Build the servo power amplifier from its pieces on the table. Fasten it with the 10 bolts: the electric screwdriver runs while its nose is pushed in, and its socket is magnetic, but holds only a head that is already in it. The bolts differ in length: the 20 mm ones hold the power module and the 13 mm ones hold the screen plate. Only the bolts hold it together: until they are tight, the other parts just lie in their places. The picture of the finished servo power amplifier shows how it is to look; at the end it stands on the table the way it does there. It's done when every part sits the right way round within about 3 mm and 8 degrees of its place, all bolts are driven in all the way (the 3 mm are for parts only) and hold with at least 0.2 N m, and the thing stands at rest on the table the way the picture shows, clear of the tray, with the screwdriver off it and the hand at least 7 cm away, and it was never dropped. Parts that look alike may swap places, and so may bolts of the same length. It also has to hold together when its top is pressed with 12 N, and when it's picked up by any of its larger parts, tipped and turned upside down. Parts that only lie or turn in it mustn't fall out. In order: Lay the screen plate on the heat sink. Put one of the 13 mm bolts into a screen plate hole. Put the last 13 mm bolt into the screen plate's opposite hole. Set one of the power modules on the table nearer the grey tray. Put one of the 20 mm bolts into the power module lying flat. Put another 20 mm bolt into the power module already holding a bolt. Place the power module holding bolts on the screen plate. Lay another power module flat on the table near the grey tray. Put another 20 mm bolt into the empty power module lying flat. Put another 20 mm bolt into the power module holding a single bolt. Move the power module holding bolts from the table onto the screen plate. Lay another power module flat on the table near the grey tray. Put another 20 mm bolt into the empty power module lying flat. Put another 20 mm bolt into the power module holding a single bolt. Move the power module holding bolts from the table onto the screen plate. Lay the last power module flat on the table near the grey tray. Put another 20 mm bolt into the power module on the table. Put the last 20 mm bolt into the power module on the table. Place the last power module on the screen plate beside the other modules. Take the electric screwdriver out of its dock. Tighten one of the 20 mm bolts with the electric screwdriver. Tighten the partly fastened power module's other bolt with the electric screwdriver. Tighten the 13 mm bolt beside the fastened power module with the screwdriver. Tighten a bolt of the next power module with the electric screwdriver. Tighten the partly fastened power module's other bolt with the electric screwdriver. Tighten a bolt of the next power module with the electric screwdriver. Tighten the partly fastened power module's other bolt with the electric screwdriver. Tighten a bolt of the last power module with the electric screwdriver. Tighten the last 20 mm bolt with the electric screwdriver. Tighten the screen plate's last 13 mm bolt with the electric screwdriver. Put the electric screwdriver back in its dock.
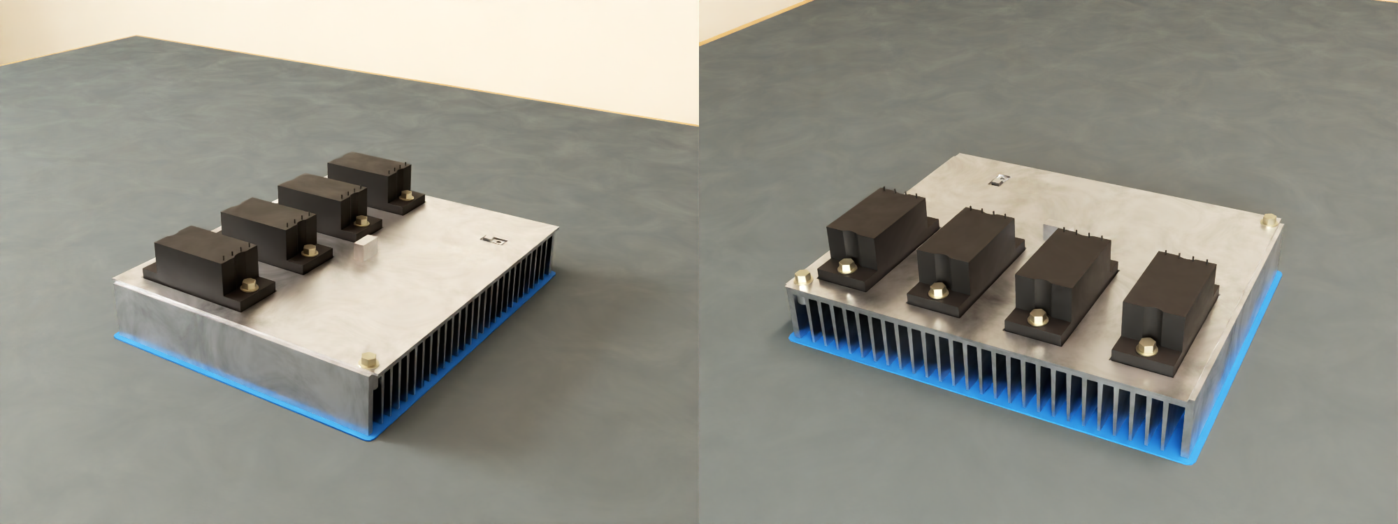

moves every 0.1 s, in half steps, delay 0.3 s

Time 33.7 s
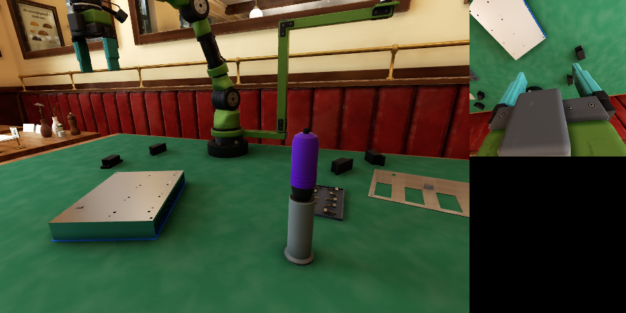C519 R410494412500600500408500539094e467446464

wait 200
R504500500500500500460
R514500497500498500460
R529502494498494502460
R551506492498490502500
R573508490498486502500
R589512487496482504465
R601518488494480503500
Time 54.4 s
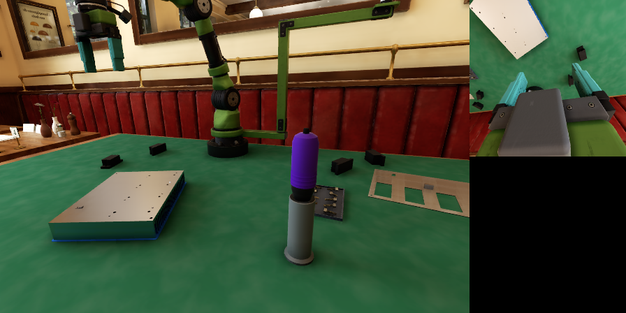C519 R414494412499600499407499537086e469445465

R605520491496478502500
R603522490496478502500
R601526490494476502500
R599530488492476501500
R597532486492474501500
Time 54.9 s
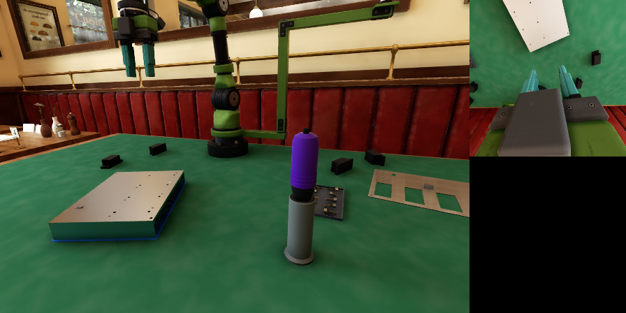C519 R440499409497600495402498519044e482442476

R599534486492472501500
R600536484492472499500
R598538482492472499500
R598538478492472499500
R596538476492474497500
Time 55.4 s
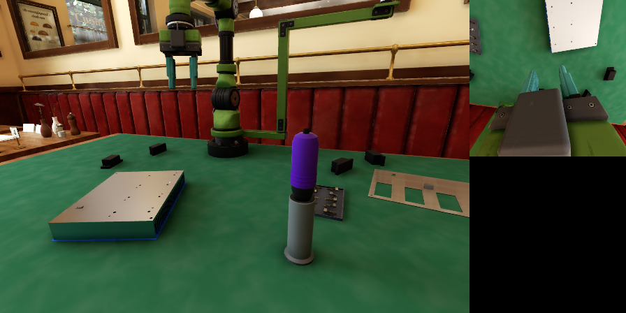C519 R467507405497599487400496494044e491441486

R596538474492474497500
R599538472492474497500
R597538470492476497500
R595538468492478495500
R597536468494478496500
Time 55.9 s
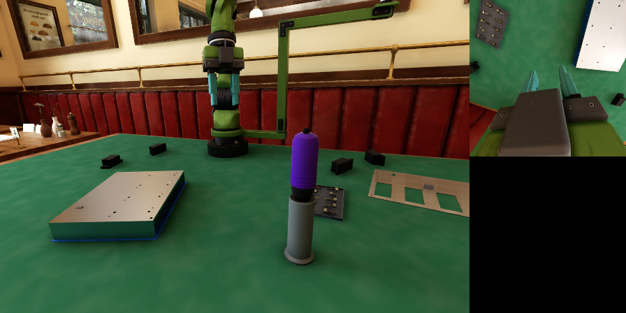C519 R494518399502598479405496470044e492441486

R599534470494478496500
R599532472494480496500
R598530474494482496500
R598532476494482496500
R598534476494482496500
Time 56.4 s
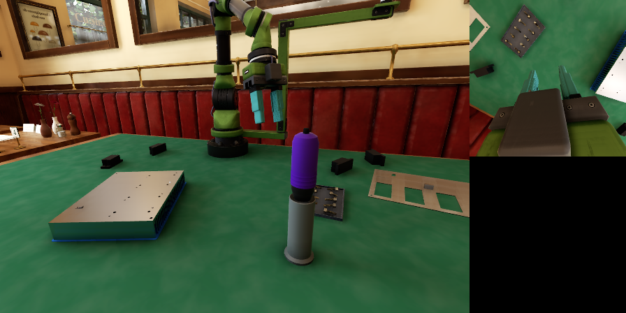C519 R521528391510596475413496450044e489442473

R602532478496482496500
R604530482496484496500
R606526485496486496500
R605524487496486496500
R603526490496486496500
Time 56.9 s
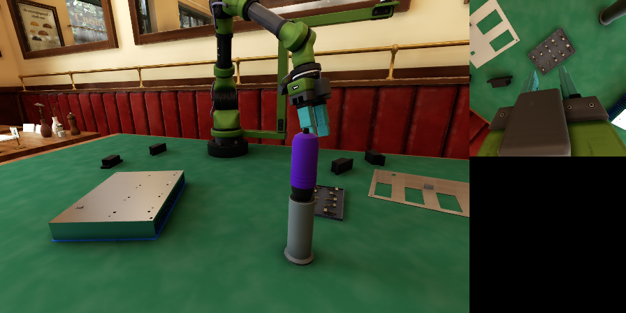C519 R549537385518595474423497436044e491447454

R601528494496486496500
R598528500496486496500
R600526504496486496500
R602526506498488496500
R600528508498488496500
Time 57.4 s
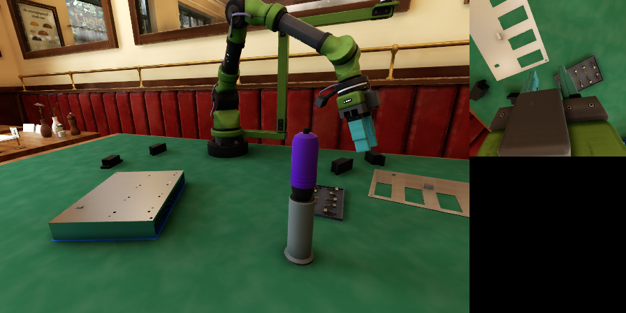C519 R578544383525594475432498427044e504457440

R600530508498488496500
R596530510498488496500e560560481
R588526509498490496500e550562480
R572522506498492498500e539560483
R548516502498496498500
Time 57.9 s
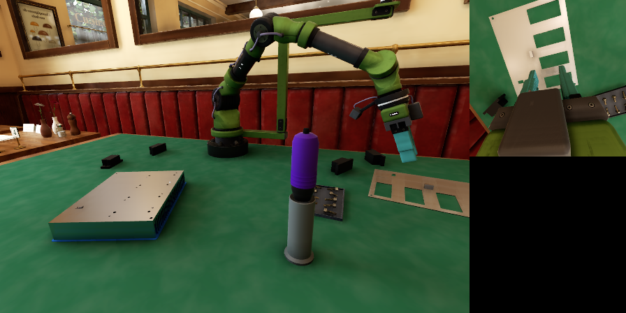C519 R606552387531592477442500419044e521470433

R526510500498498498500e515526493
R510504499
R502500498
hold
hold
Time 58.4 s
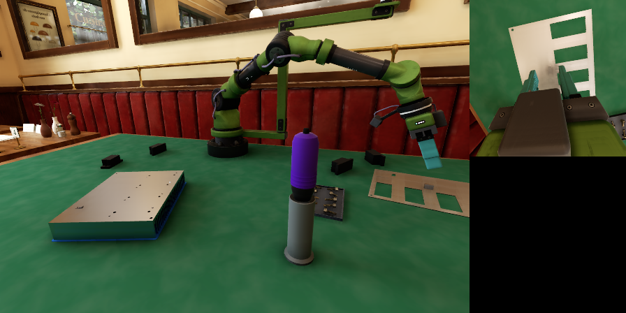C519 R620557388534591478446500416044e531483430

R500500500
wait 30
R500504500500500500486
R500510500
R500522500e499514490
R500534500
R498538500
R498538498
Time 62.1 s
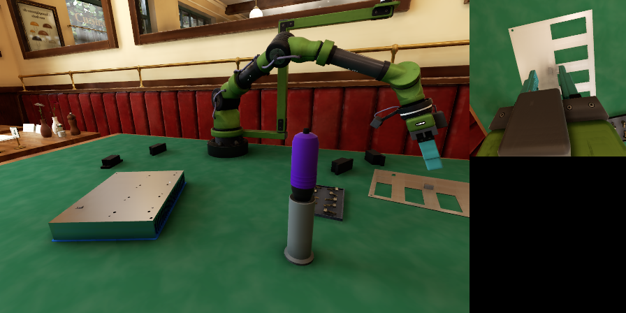C519 R620558388534591478446500416044e531484429

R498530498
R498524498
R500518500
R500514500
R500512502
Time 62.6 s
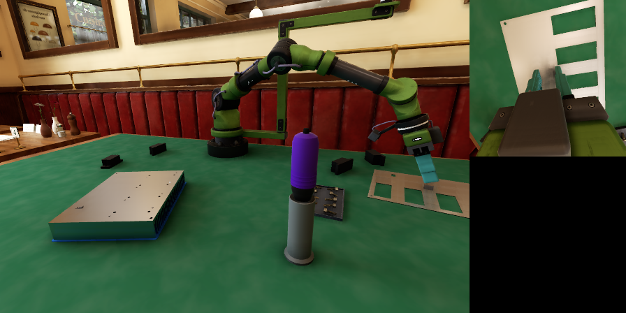C519 R620567388534591478446500416030e532488427

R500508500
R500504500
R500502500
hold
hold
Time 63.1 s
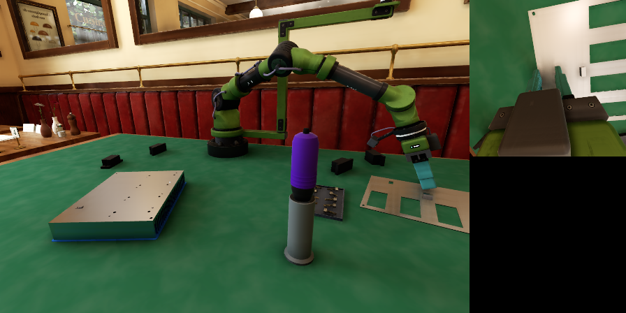C519 R620571388534591478446500416030e532490427

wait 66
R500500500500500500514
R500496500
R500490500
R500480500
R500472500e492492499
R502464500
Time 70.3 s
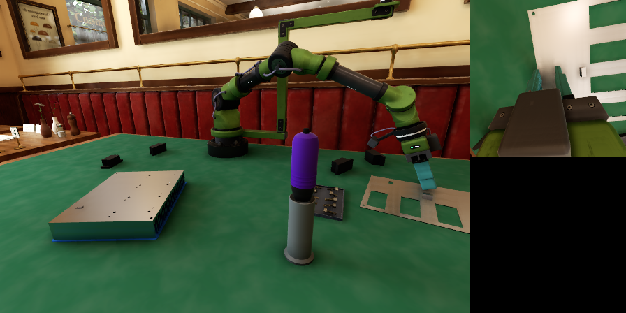C519 R620571388534591478446500416030e532490427

R500460498
R497460494502500502500
R489468485502500504500
R478486472503502506500
R467502461507504511500
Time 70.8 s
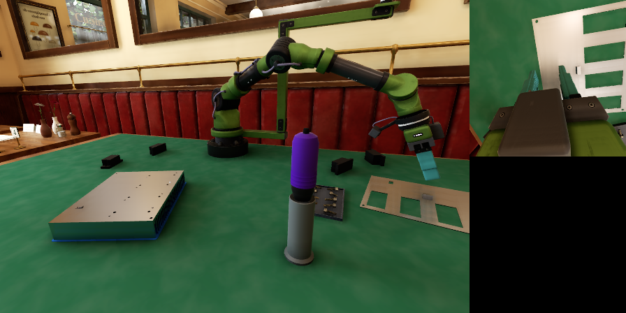C519 R620563388534591478446500416044e531487427

R460518455509504513500
R463526457507504511500
R475526468505502508500
R485518483504502504500
R493508493
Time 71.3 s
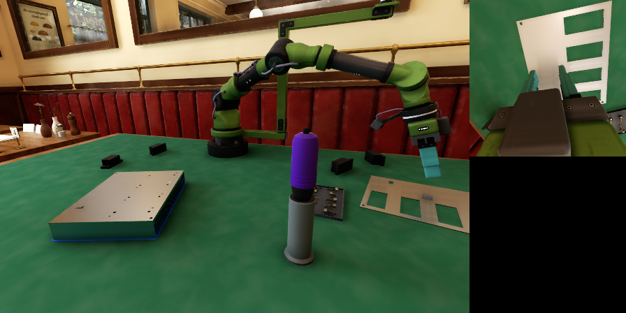C519 R613560380527595482444500417044e530489425

hold
R500500500
hold
hold
hold
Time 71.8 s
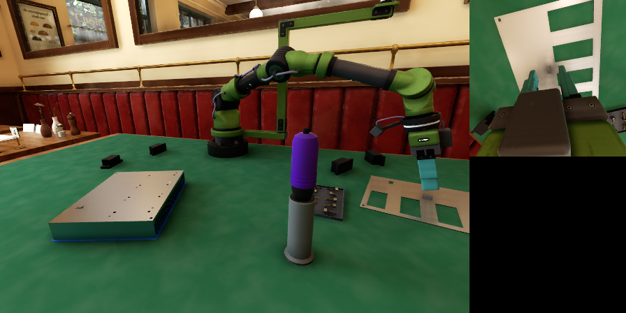C519 R609564375523596484443500418044e531493424

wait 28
R500500500500500502486
R500506500
R500510500
R500516500
R500520500
R500520500
R500516498
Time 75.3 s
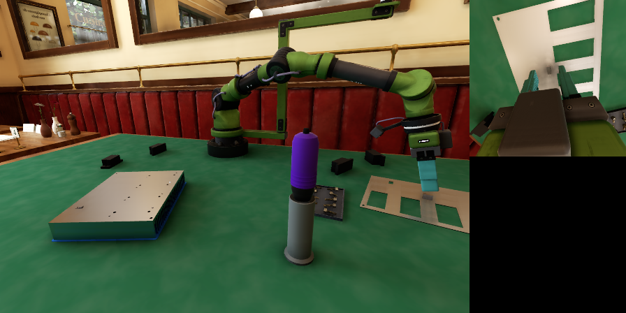C519 R609565375522596484443499418038e531494424

R500514498500498498500
R500514500
R500510500500500500500
R502506500
hold
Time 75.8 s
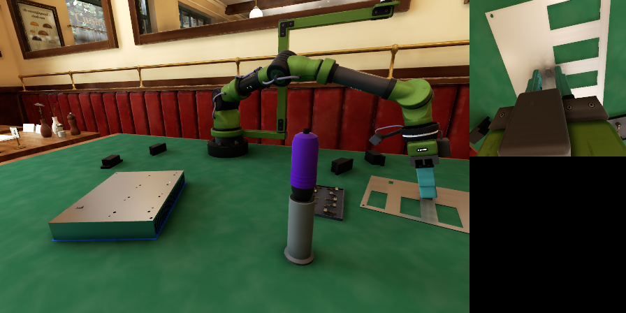C519 R609570375523596484443500418030e531496423

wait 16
R500500500500500500470
hold
hold
hold
hold
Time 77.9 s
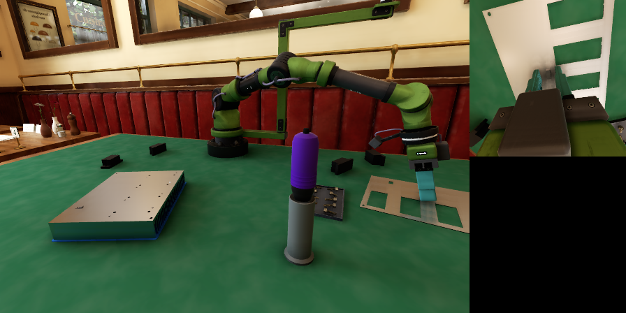C519 R609571375523596484443500418030e532497423

hold
hold
hold
hold
hold
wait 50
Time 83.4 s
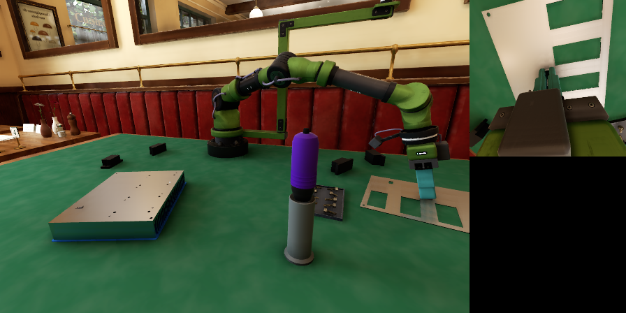C519 R609571375523596484443500418007e532497423

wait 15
R500498500
R500494500
R500486500
R500476500
R498468500
R500460500
R500458498
R500456500
R490456499502504500500
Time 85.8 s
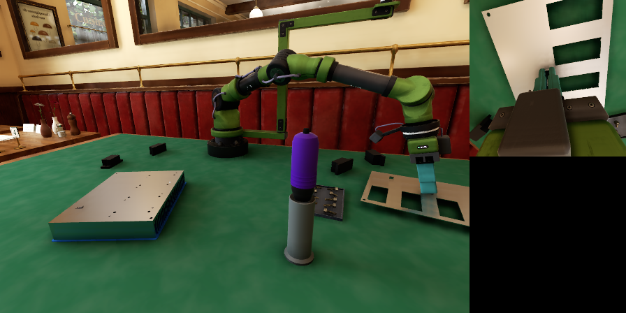C519 R609567375522596484443500418007e531495423

R476460500502510500500
R454466500504518500500
R432474502506526500500e442446493
R409480503508534501500
R397486504508540501500
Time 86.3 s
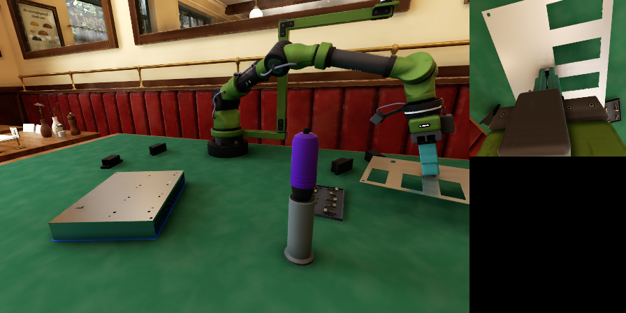C519 R607556375522596484440500420007e529488425

R393488505508544501500
R393488507510546501500
R393488509510548501500
R393490511510550503500
R392492515510552503500
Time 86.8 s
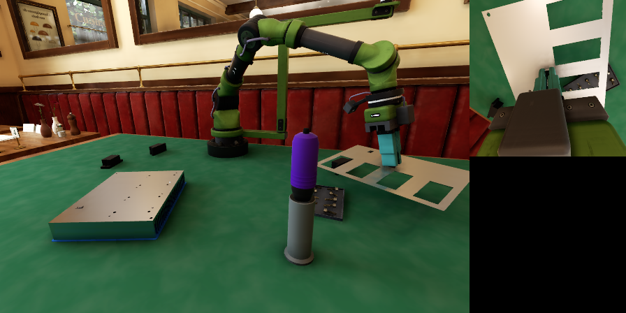C519 R582550376517597483417505444007e511472426

R394492517510554501500e451460536
R394492519508556501500
R396494522508558501500
R400494522510560501500
R404496520510562501500
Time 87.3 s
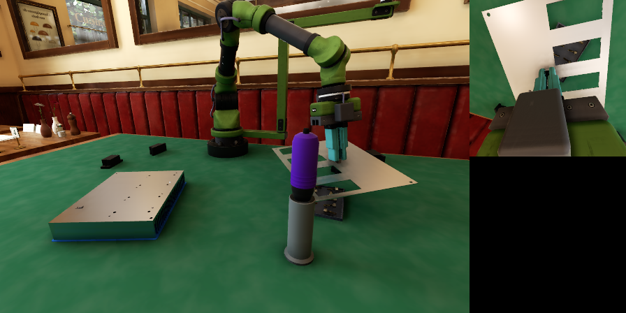C519 R553548379509599486401507489007e496458435

R408496519508564503500
R412494519508562503500
R416492519508562503500
R420494518506562502500
R424496516506562502500
